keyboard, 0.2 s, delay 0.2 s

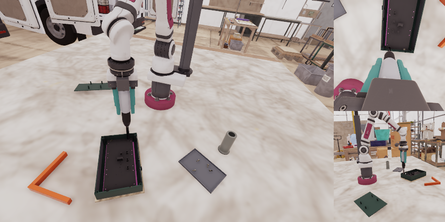R -104 328 402, 0 100 0, -97 0 -23, 34. Camera 1258, 6 62 78, 99 -10 0

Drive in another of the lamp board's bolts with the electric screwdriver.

> x34
